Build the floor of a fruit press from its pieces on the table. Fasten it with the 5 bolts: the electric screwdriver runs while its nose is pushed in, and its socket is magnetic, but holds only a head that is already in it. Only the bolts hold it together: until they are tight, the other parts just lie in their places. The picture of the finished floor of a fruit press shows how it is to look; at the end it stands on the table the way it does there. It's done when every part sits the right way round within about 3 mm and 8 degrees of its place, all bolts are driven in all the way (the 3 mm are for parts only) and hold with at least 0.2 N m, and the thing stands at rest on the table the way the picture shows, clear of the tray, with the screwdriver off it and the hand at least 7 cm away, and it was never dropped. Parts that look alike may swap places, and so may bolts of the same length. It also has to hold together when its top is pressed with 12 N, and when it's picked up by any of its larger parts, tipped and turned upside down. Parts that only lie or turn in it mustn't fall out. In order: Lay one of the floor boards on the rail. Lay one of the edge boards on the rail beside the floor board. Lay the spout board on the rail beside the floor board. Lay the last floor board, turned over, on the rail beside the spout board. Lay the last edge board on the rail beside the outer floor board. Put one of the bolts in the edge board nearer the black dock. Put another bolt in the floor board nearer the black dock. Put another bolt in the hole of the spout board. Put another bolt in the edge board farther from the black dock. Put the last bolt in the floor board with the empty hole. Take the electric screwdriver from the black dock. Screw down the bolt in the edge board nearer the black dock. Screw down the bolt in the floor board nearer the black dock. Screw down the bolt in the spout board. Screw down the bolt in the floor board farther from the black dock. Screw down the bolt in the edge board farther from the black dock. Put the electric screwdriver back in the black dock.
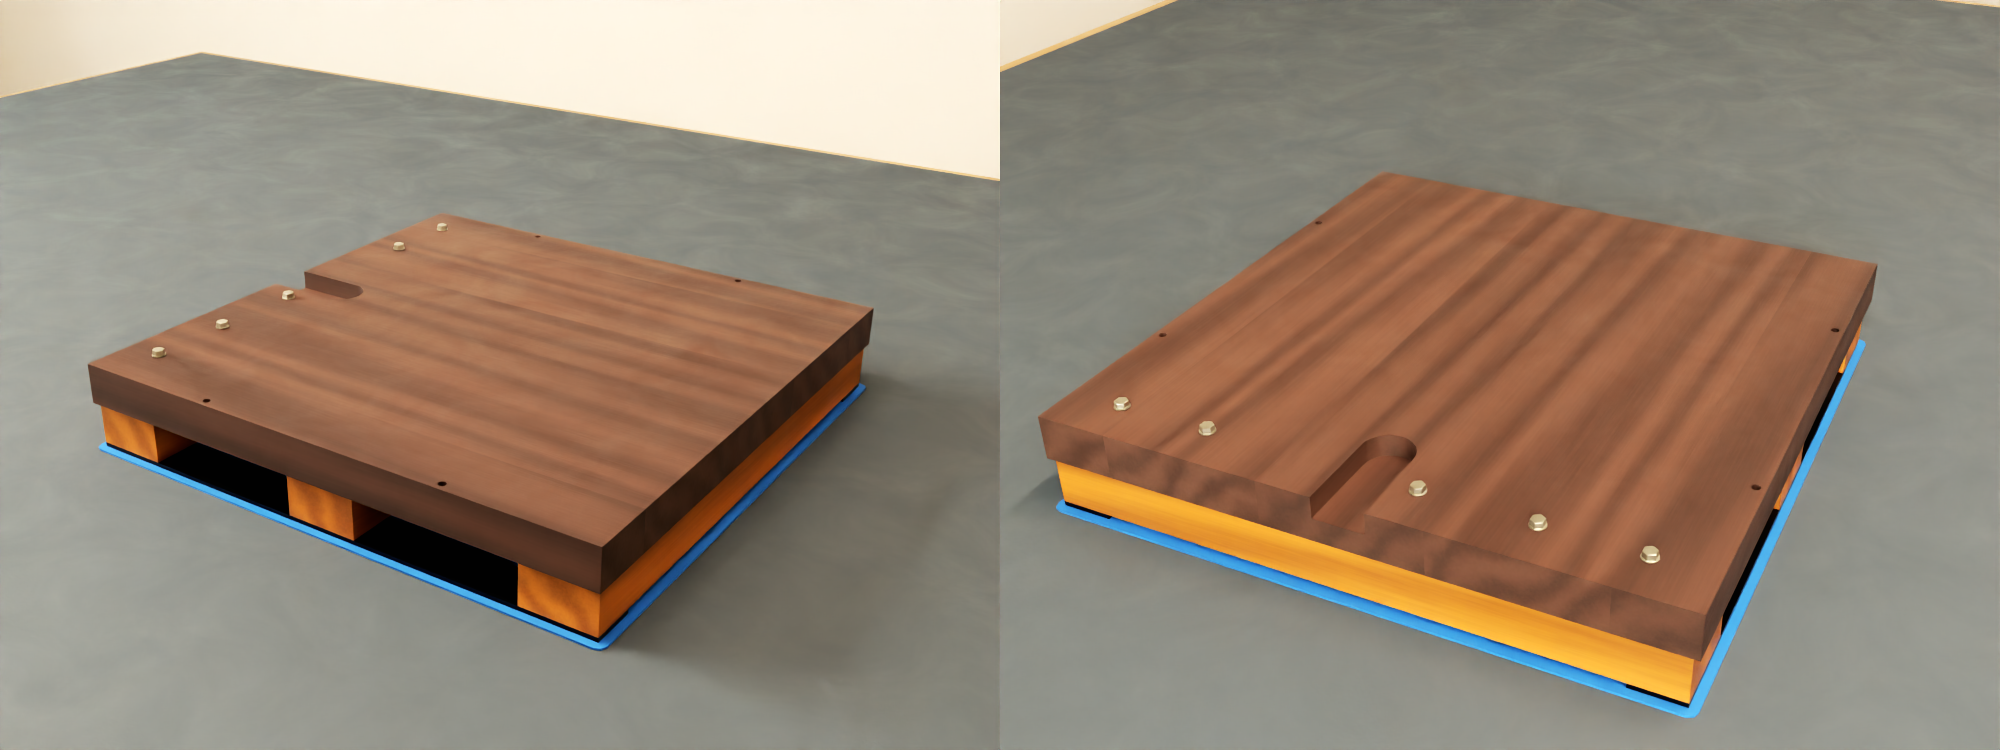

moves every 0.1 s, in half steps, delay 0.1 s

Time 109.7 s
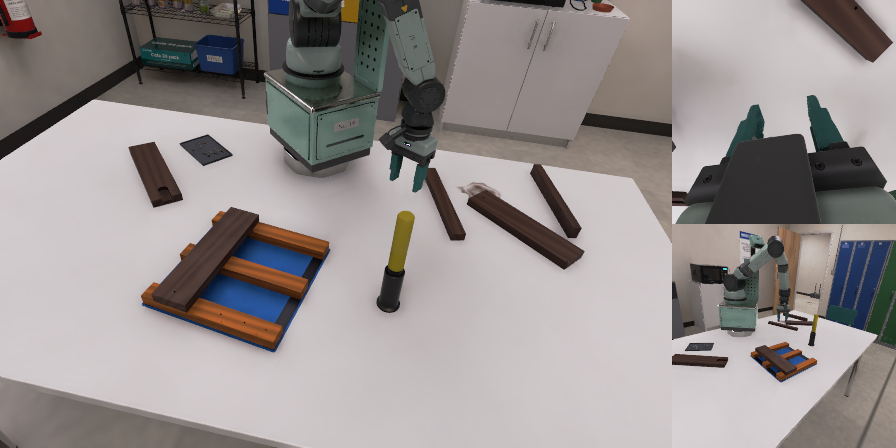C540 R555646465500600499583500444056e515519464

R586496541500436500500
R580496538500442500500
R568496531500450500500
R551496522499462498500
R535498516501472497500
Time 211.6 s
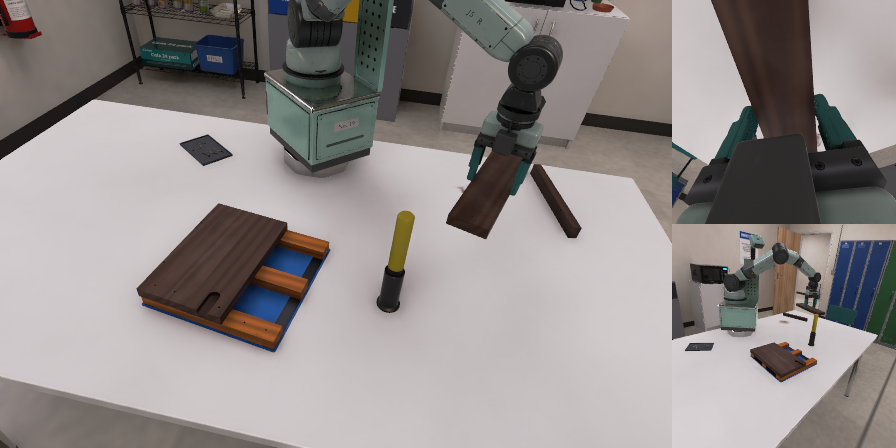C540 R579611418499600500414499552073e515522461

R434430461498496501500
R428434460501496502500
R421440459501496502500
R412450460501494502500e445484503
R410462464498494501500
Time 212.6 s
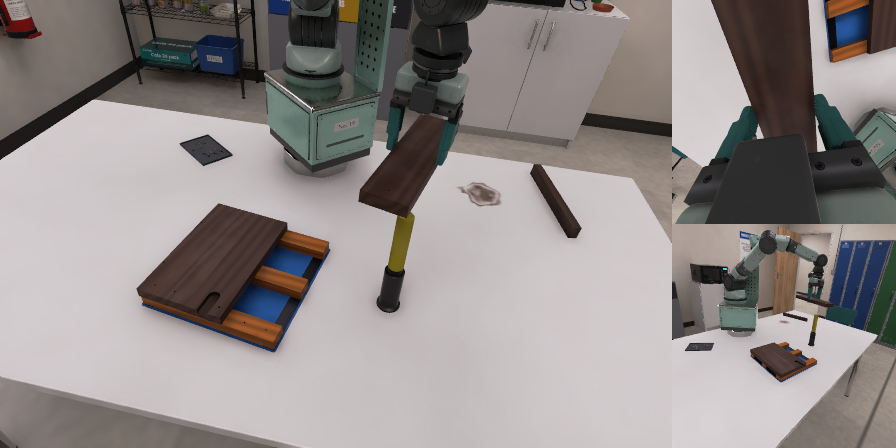C540 R533590399498600500410498543073e488513465

R404546489501496502500e444510497
R408558491501496502500
R411564493501496502500
R421570497500496500500
R424578502500496500500
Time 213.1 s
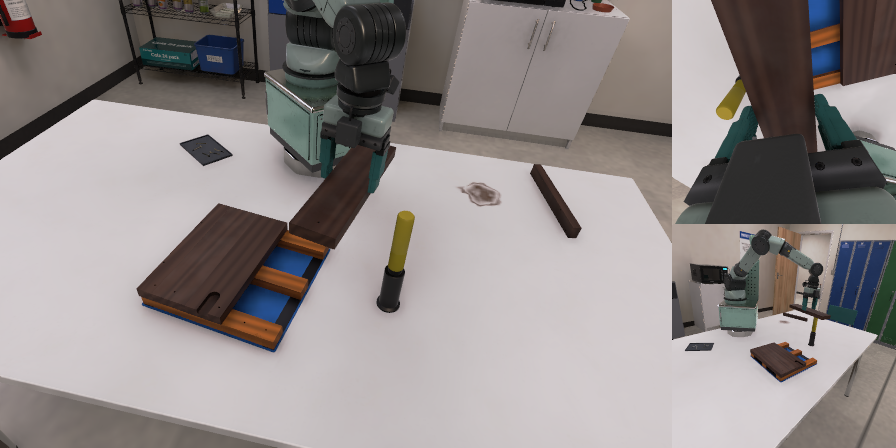C540 R507605396496600501408496539073e474517463

R432580504501496502500
R435582505501496502500
R444586504
R448592504500498500500e466546479
R454590505
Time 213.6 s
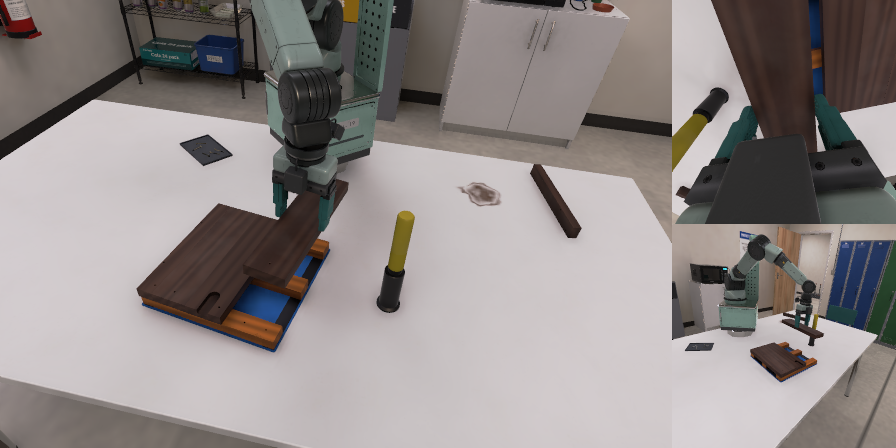C540 R490629397496600501407496535073e465527459

R458584507500498500500
R468574505
R476562503501498502500
R483556503
R490550506
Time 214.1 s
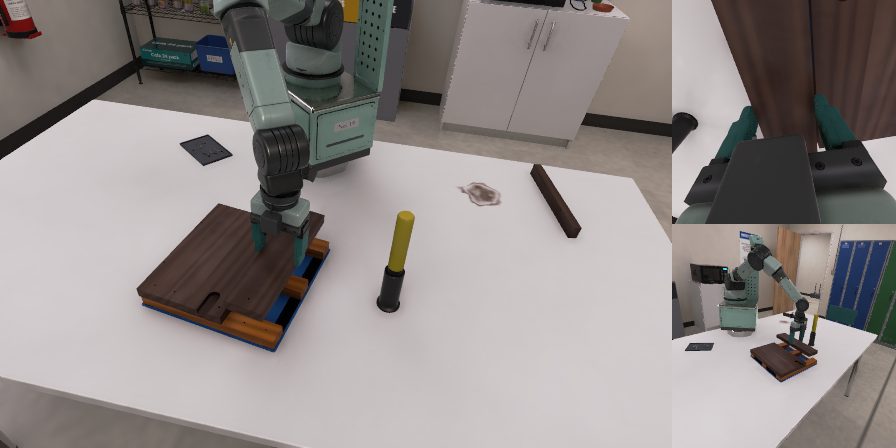C540 R480650398495600502406495533073e461538453

R494538506
R498524501
R498512501
hold
R500498500
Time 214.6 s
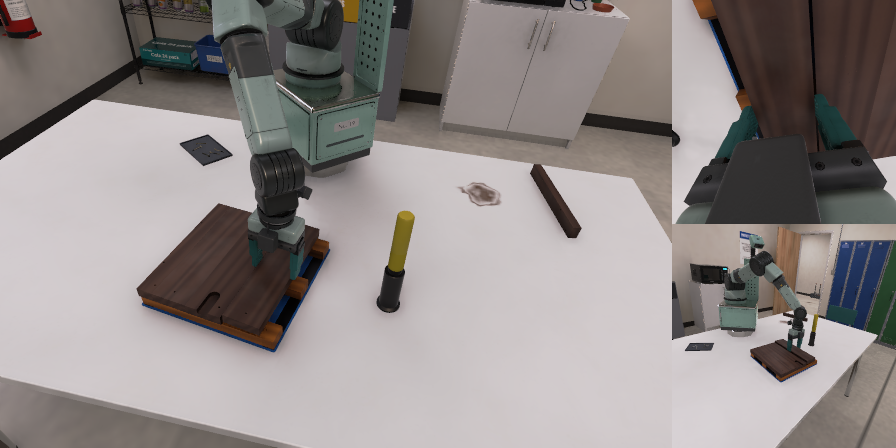C540 R479658399495600502406495533073e461541452

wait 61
R497500499
R496502500
R496504500
R496504500
R497504499
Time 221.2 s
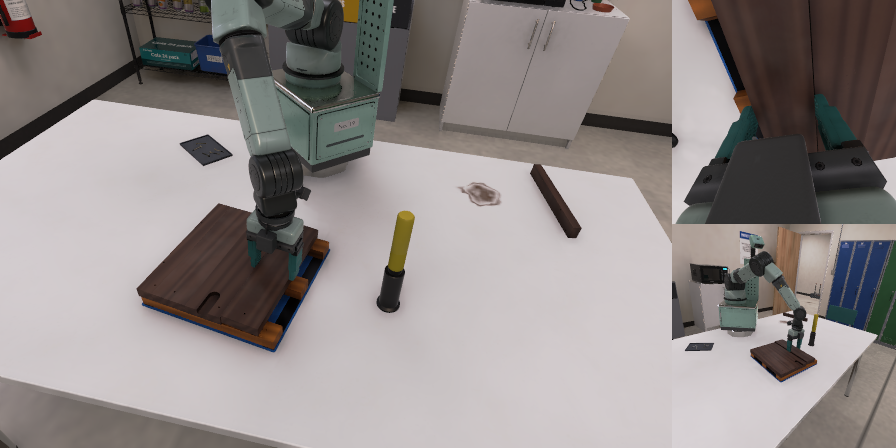C540 R478659399495600502406495533073e460542452

R499504498
R500502500
hold
R500502500500500500500
hold
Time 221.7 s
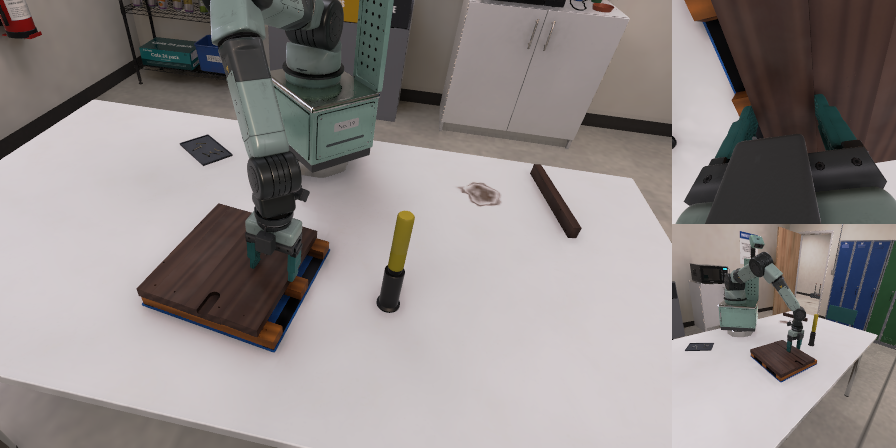C540 R478660399496600502406495533073e460543452

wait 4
R500502500500500500514
R500502500500500500511
hold
R500502500
hold
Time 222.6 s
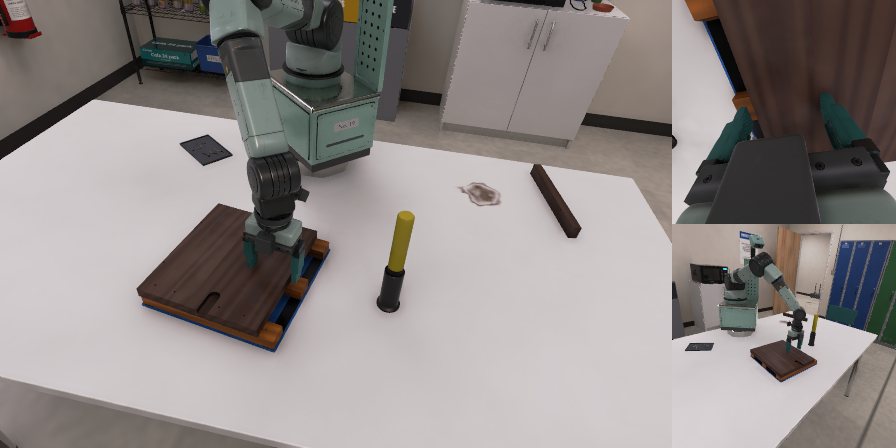C540 R478660399496600501406496533084e460543452

hold
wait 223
R500498500
R500488500
R507474503497500499503
R521462508491498501503e505460516
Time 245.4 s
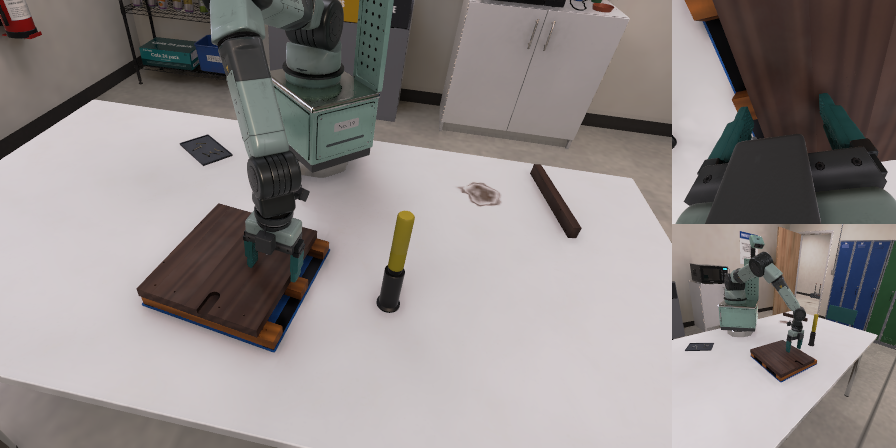C540 R478658399496600501406496533084e460540453

R540466515484498501495
R563482522474496500500
R574494525471494499489
R560496522479496496500
R537498515486498497500
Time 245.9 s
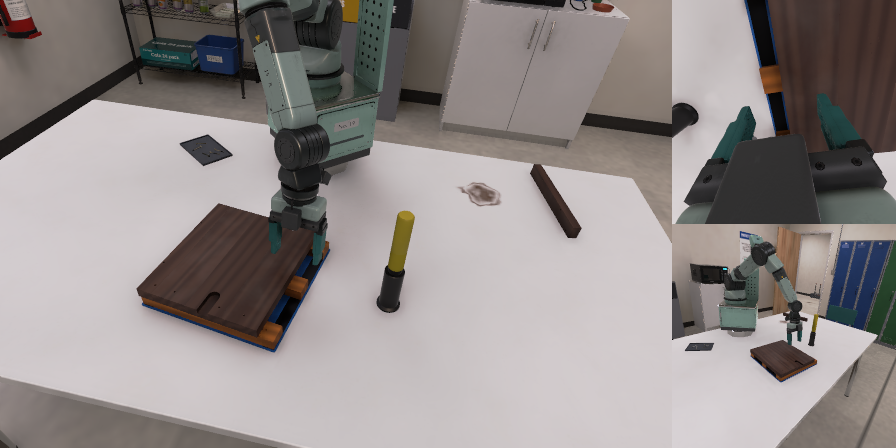C540 R493652404497598482405502530076e475526456

R529498513489498497500e554480504
R531498512490498499500
R529502513490498499500
R532502513492498498496
R534498517491498496500
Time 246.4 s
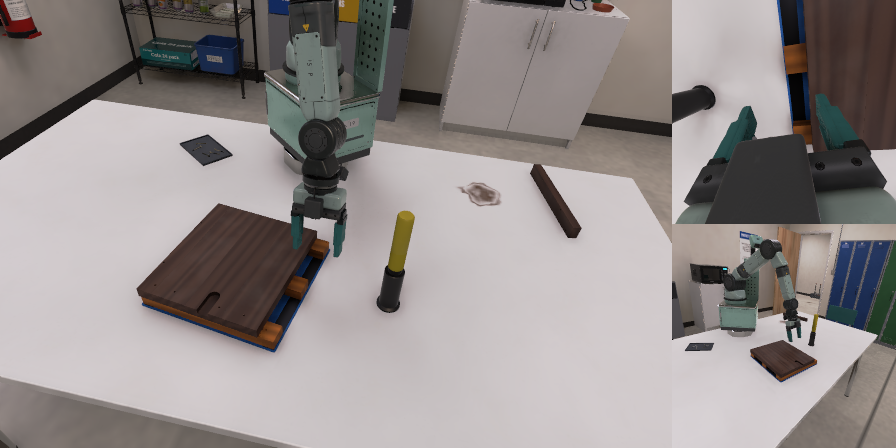C540 R501652408499596472404508528076e499521458

R538496516488498496500
R543492513486498497500
R543496513486498497500e581510528
R547498518485496495497
R567498529483494492500
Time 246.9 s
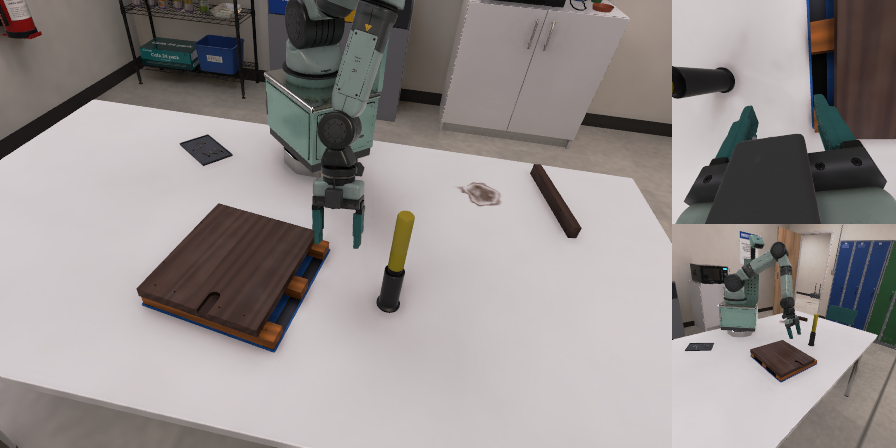C540 R512651412504592461404515525069e530524467

R591496541479494489496
R595494545480494486500
R593494544482492485500e554506546
R559496527489494490500e512496516
Re484490493
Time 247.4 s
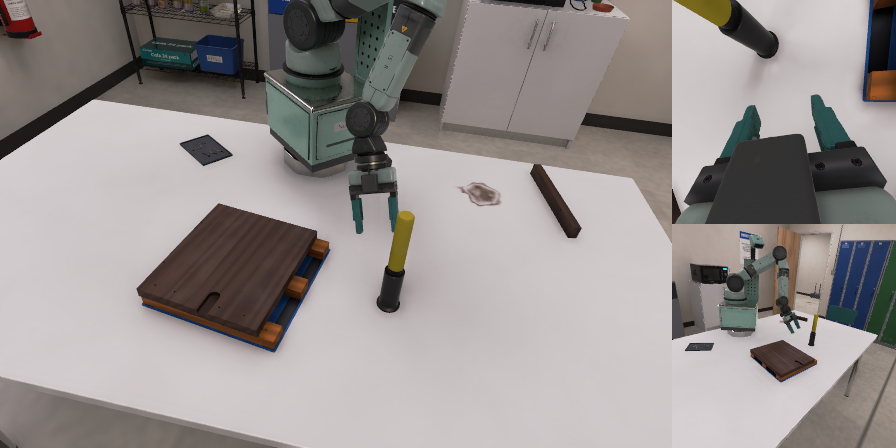C540 R535650423517583447405529515065e547526479

R509500504499500498497e474488485
R542498519496496490500
R581496537493492485496e513496518
R601496546492490484500e514496519
R601496546494490483497e507496512
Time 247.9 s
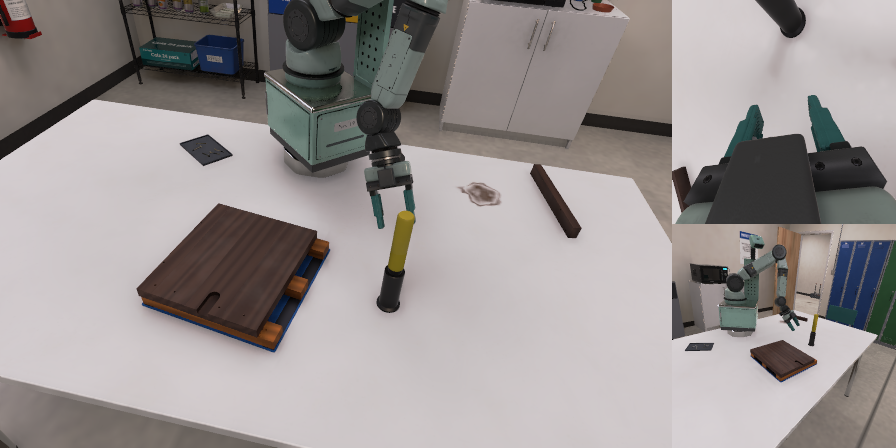C540 R548649429526579444408537510058e547524480

R600494544498490485500e499494506
R604494547501490486496e497494502
R602494548503490486500e494496499
R600496549506488487497
R599496547509488488500e501500502
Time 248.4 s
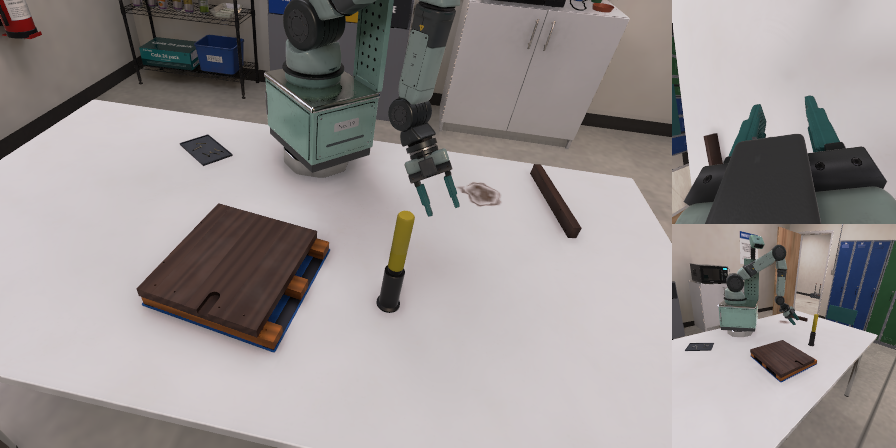C540 R575648442541574447413549502048e547523482

R601496550513488490497e499502498
R600496549515490493500e502504499
R592498547513490494500e502508496
R559500532e486512473
R518500510e465514451
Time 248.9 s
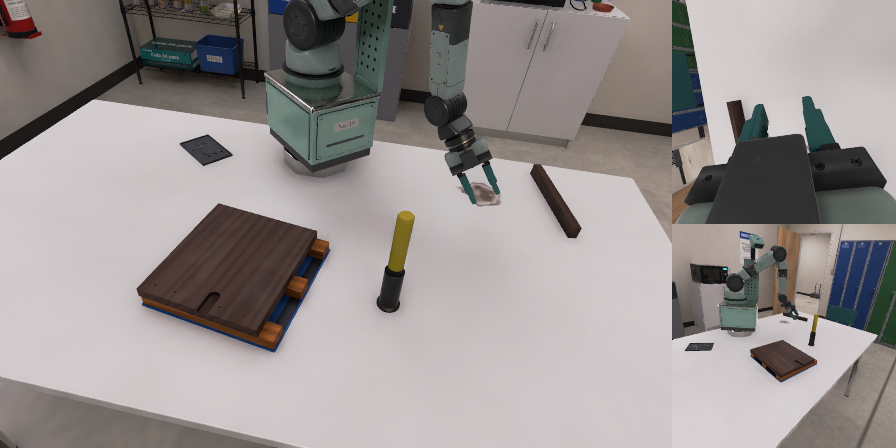C540 R602647455551576460417556499045e547525480

R500500500502498499500e454516441
Re451522439
Re449528440
R500500500500500500500e448536438
Re446542439
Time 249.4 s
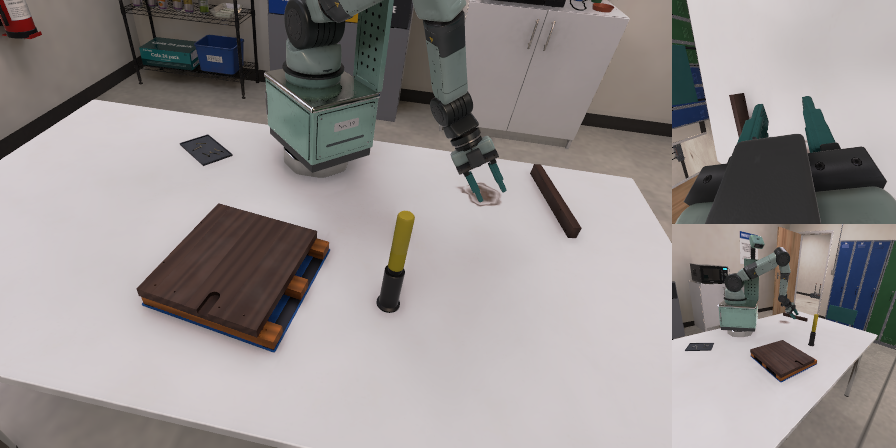C540 R602647455552576461417556499045e534532464

Re446548442
Re445556445
R529500517506496501500e481544469
R569500540513492502500
R591502552517490501500
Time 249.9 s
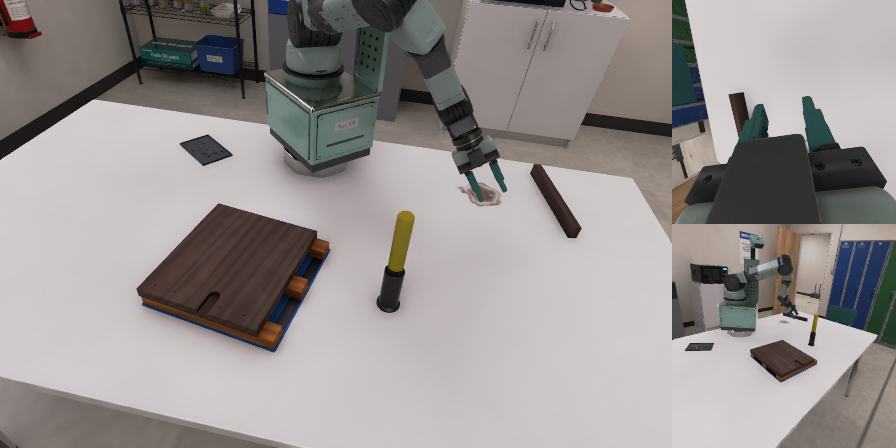C540 R607647458551578464416555499045e528542454

R597500555519490505500
R595500555520492509500e575494550
R597498555522490512500
R591502549521490515500e567518544
R591500549519492516500
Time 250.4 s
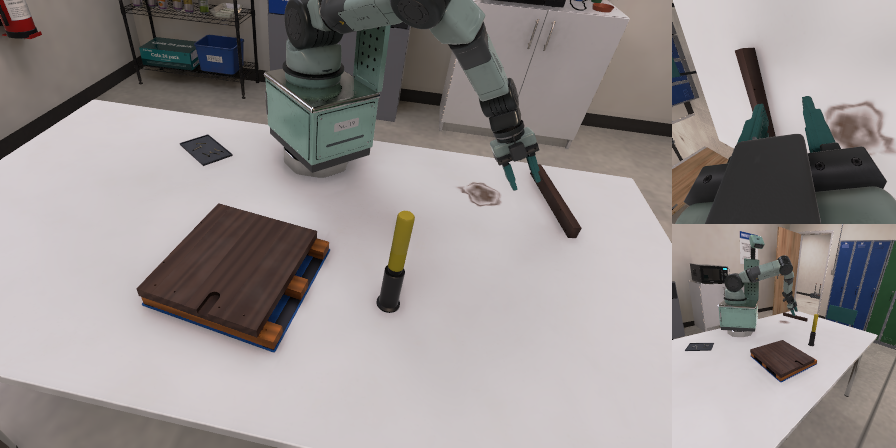C540 R633647473547587483412548501045e548543467

R580504550518492517500
R564502543514494515500
R545500531512496512500
R528498518507496507500
R515500509
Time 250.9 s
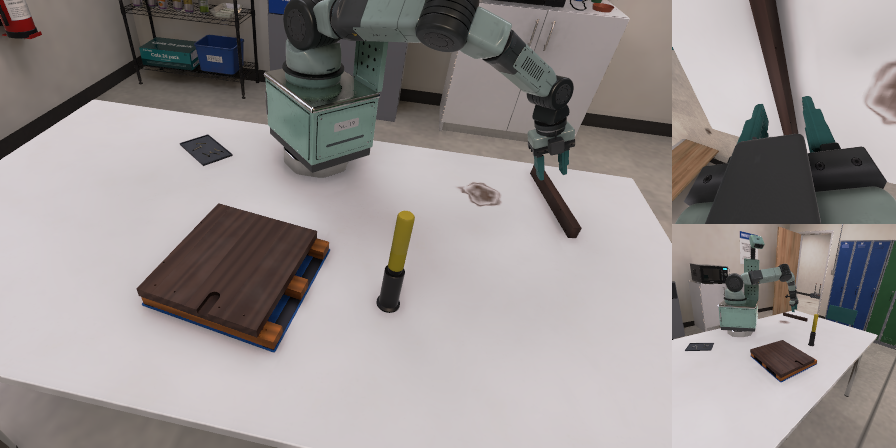C540 R651648484535594498406535502045e558557472

R507500503501500502500
hold
hold
hold
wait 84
R502506499
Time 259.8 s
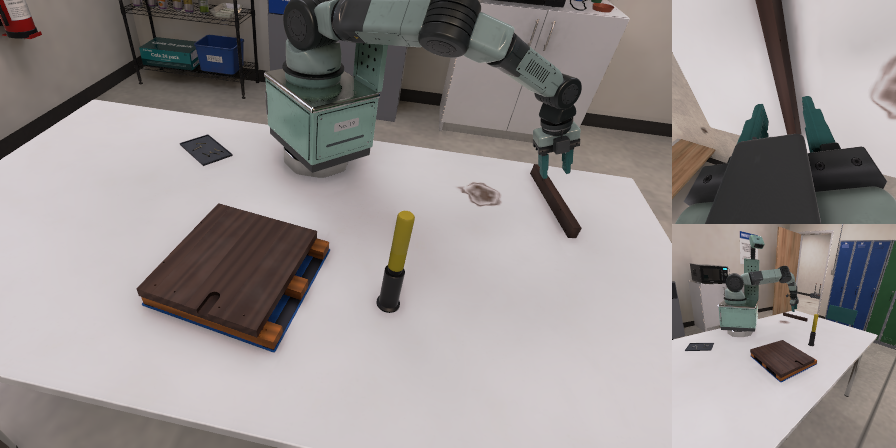C540 R652648484534594499406534502045e559558473

R504514500500500500503
R509526499
R513538499
R512534500500500500495e507538500
Re498530492
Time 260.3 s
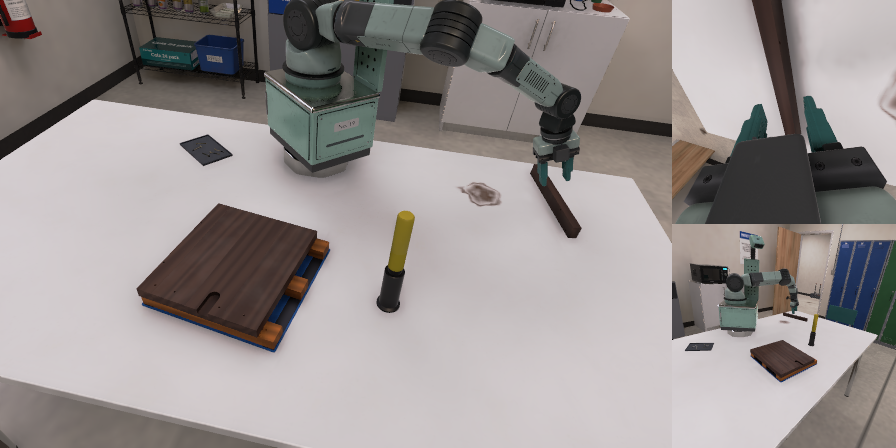C540 R654655484534594499406534502048e561565474

R502502499e492522486
R504512500500500500496
R512532500
R513536502e508540505
R506518499e497534495
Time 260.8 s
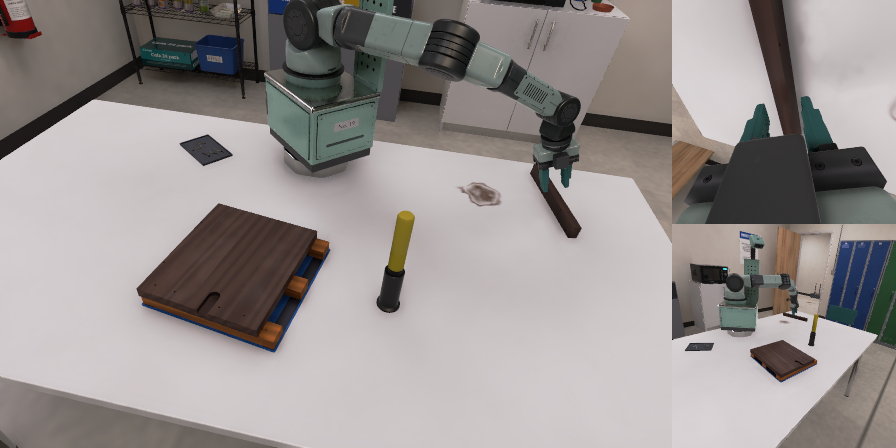C540 R656660484534594499406534502042e562573473

Re491524489
R502504499499500498497
R507518500500500500507
R512524500e505532509
R506516499e498534501
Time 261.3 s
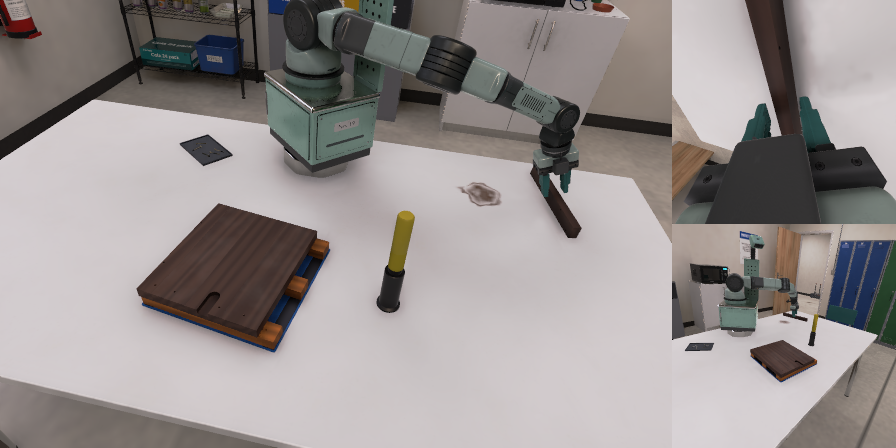C540 R658663484534594499406534502039e562580473

Re494526494
R502502499e494522494
R503506501499500498503
R504512502
R503508501500500500495
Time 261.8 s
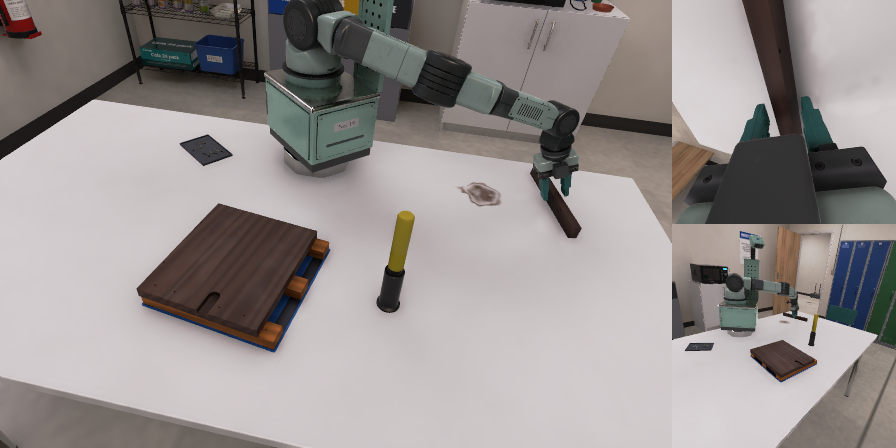C540 R658665484534594499406534502042e561585473

R502504499
hold
hold
R500500500500500500473
hold
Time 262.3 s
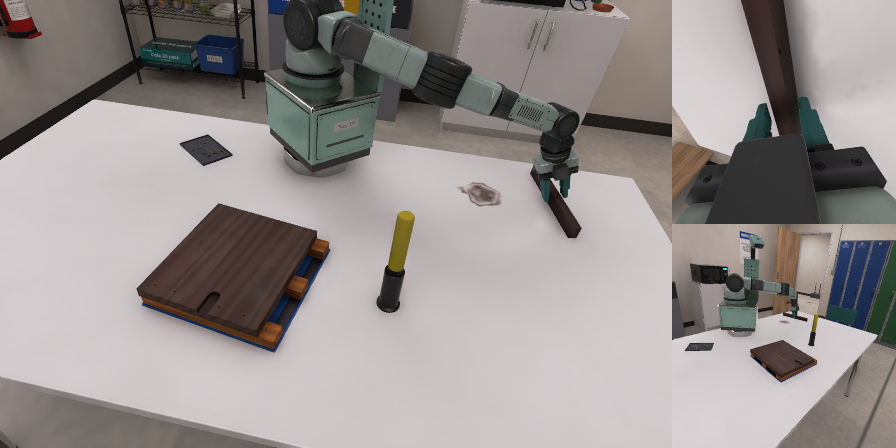C540 R659666484534594499406534502025e562586473

hold
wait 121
R500500500
R496492500
R491480501
R482464497
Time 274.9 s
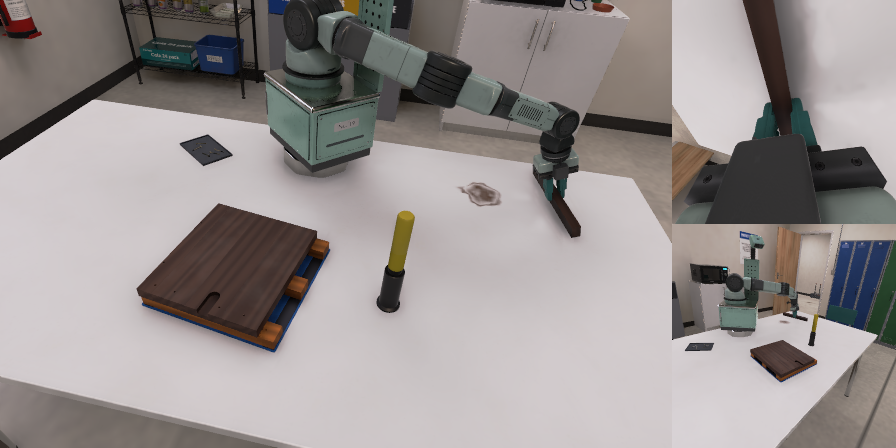C540 R658665484534594499406534502021e561584472

R468452494500502500500
R447458483501508497500
R427470477501512497500
R414484471499514498500e429468442
R407492468499518498500
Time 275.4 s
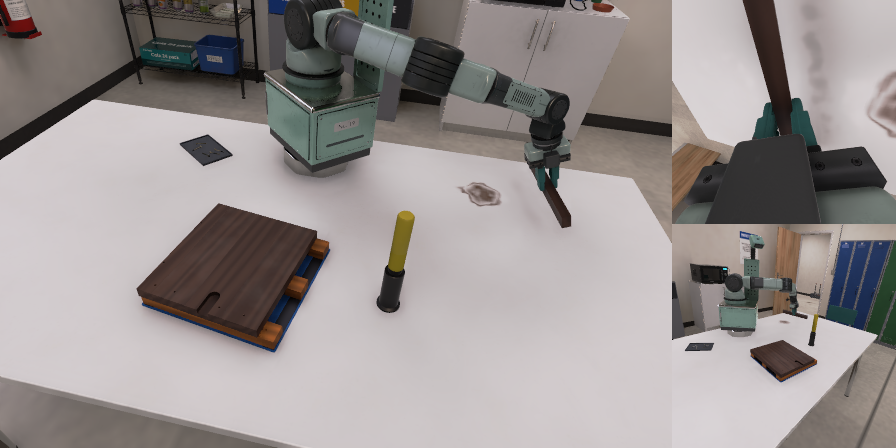C540 R645655480536593496407536508021e547573459

R405496467501518497500
R406496469501518497500
R403498468499518498500e421480459
R403500473499518498500
R404500470501518497500
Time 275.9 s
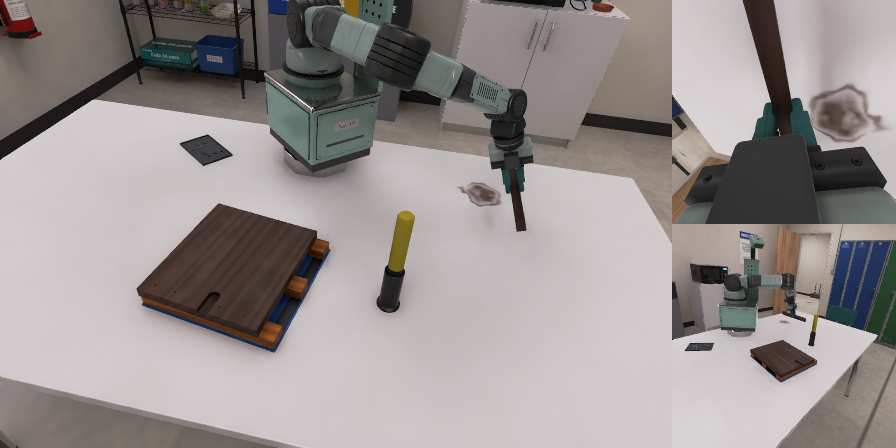C540 R618654471537592489411539523021e525566447

R406498466501516497500e416488474
R408496465499516498500
R407496463499518498500e412492483
R417496469499516498500
R430496475499514498500
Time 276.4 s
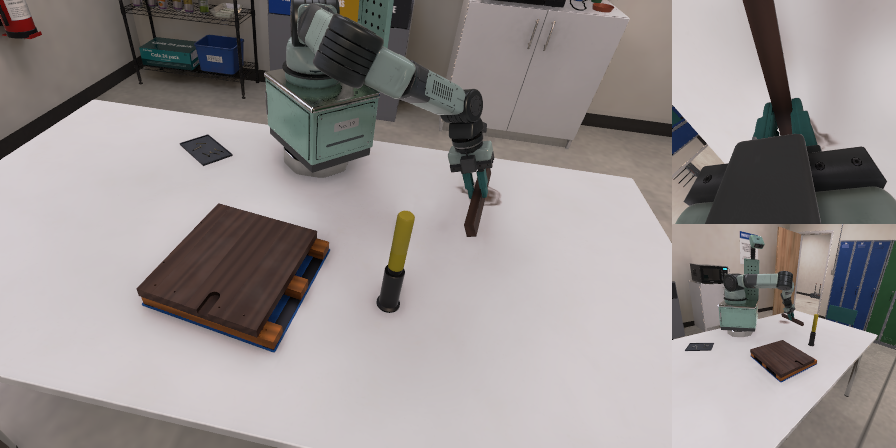C540 R593653462538591483417541537021e502563441

R449496482500510500500
R468498489500506500500
R485500495
hold
hold
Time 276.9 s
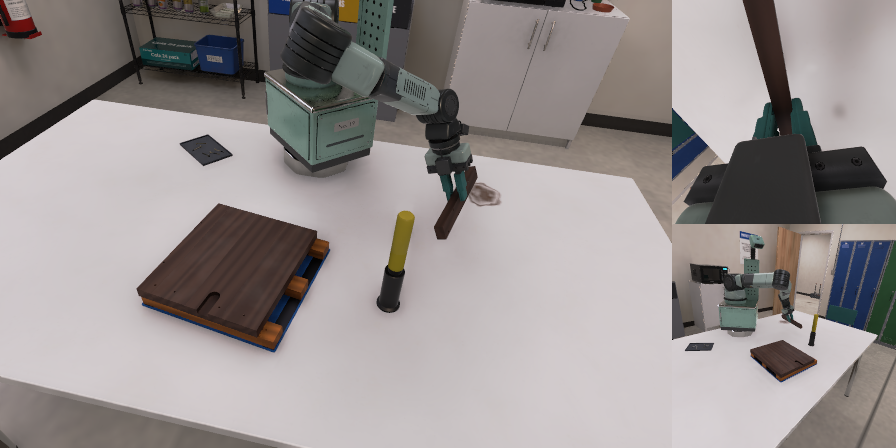C540 R583653458537591480420542542021e495562441

hold
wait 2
Re519464507
Re543422520
Re556408529
Re560414536
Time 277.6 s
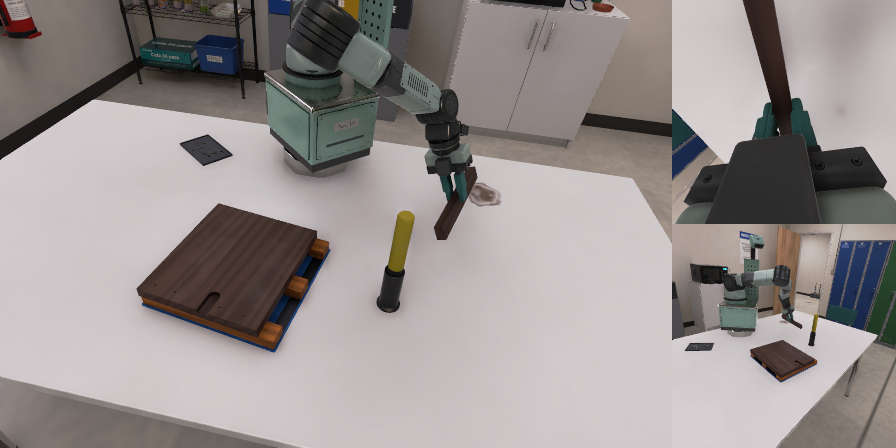C540 R583653458537591480420542542021e503549444

Re563422541
Re562432544
Re559440546
Re556450545
Re552460543
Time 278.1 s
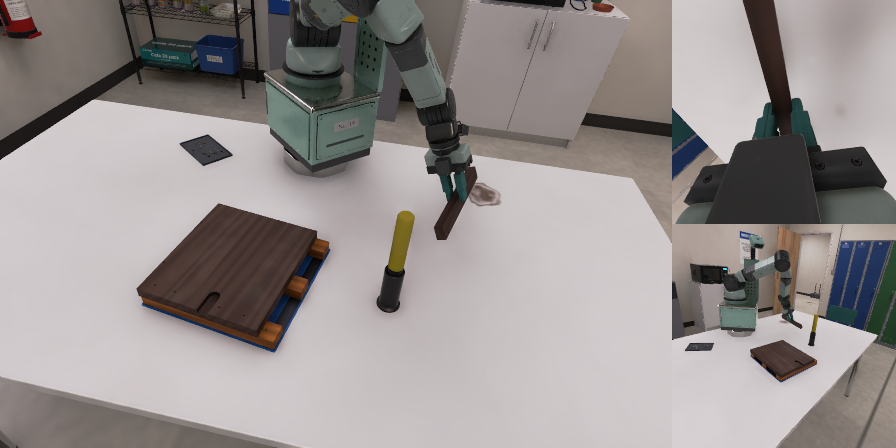C540 R583653458537591480420542542021e518531456

Re548466541
Re538474535
hold
hold
hold
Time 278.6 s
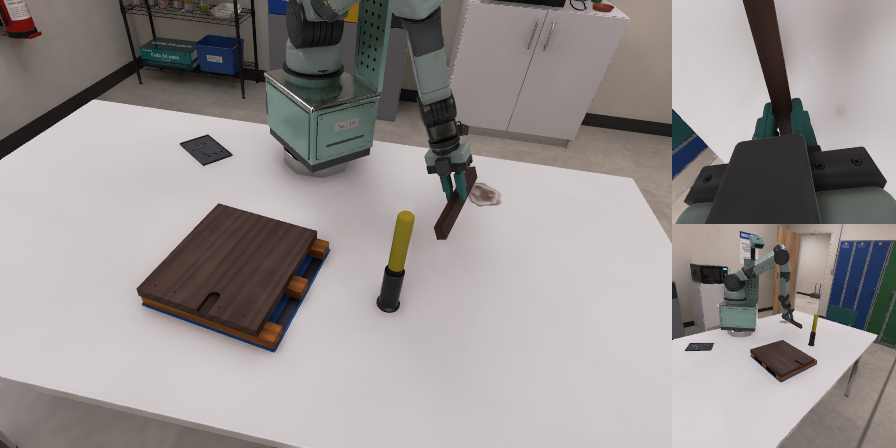C540 R583653458537591480420542542021e526526463

hold
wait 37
Re507496507
Re520490518
Re527486525
Re528486527
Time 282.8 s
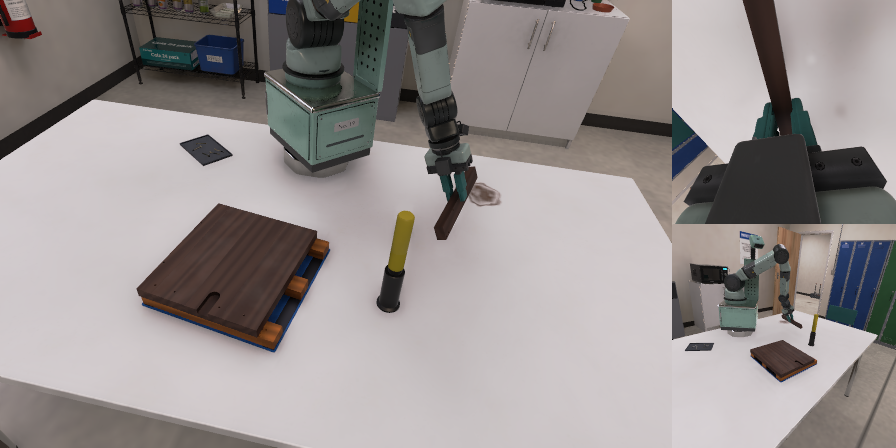C540 R583653458537591480420542542021e529525466

Re528488527
Re526490526
Re519494519
hold
hold
